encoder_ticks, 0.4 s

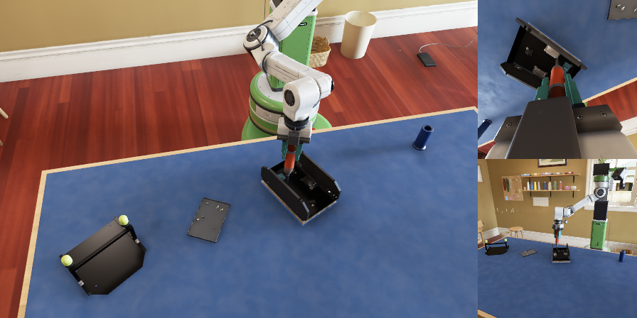R joints 75 57 -82 101 55 -99 41, 799 -279 937, 7 -3 -100, -36 -93 0, 30. Torso joints 503. Base. Camera 1539 -594 1819, -64 13 -75, 20 98 0
2906,2692,1113,3203,2672,917,2512,30,503,0,0,2048

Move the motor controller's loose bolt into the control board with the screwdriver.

2907,2692,1114,3203,2673,916,2511,0,503,0,0,2048
